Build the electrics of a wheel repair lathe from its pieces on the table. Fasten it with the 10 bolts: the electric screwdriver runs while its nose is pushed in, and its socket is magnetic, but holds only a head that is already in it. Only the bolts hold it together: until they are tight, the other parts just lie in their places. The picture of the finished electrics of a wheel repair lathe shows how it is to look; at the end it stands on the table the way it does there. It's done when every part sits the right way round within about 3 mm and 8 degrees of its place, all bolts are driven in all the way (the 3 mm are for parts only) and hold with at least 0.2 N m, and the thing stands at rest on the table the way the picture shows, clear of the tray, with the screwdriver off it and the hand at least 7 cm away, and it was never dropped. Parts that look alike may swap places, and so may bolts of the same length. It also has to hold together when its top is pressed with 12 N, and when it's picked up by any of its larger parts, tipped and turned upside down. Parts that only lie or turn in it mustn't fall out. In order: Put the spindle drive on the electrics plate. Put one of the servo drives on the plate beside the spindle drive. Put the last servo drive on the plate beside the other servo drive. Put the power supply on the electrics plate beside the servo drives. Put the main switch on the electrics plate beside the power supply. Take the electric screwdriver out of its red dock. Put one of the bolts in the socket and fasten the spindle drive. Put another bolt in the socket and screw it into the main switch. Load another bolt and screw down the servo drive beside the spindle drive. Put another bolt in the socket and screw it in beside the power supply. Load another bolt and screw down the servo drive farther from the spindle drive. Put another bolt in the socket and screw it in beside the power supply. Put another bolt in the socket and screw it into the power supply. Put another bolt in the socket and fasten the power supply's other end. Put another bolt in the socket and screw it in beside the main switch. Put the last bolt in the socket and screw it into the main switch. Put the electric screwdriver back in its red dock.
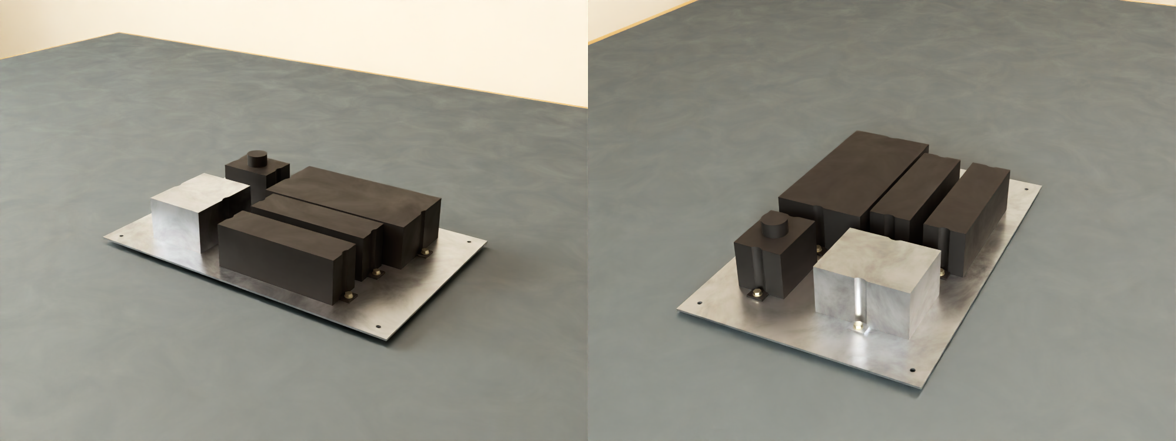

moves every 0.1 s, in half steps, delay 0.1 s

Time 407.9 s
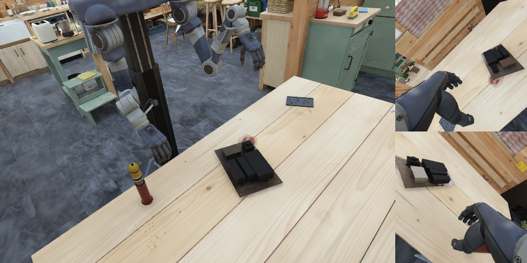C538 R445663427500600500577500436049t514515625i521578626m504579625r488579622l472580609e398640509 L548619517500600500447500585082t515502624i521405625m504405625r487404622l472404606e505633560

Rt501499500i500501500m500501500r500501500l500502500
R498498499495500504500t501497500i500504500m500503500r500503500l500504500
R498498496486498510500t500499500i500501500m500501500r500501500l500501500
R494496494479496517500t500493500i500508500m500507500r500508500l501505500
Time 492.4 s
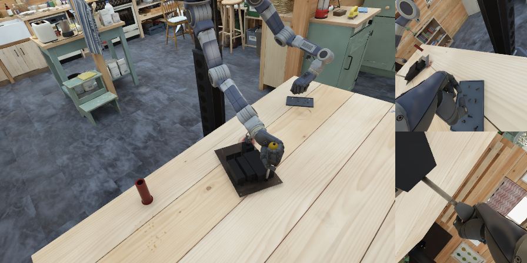C538 R545657390469517407594518472000t536565602i520537572m505534571r491529566l479529566e512628517 L626687551501600500597499525003t518466606i518439608m506457574r490460566l479461560e618625620

R499508504
R498508503
R499504502
R501506498r498514492
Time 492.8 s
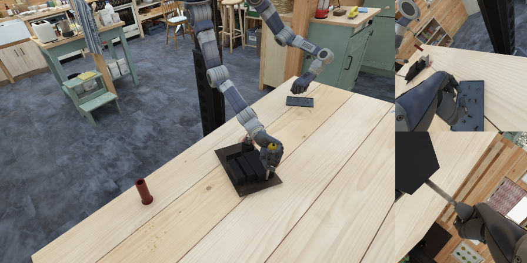C538 R544659391469517407594517471000t536565602i520537572m505534571r491529566l479529566e510628516 L626687551501600500597499525003t518466606i518439608m506457574r490460566l479461560e618625620

R502504497
R501504496
R502502497
R502500497
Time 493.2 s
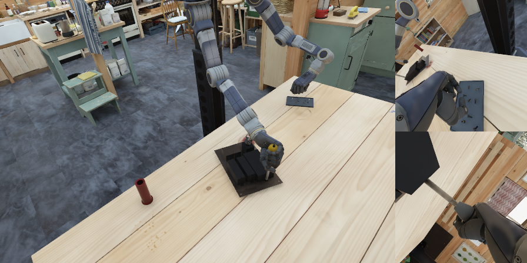C538 R545660389469519407594518472000t536565602i520536572m505534571r491529566l479529566e510627514 L626687551501600500597499525003t518466606i518439608m506457574r490460566l479461560e618625620

R501492496r499514491
R499492497
L499498504
R498494503
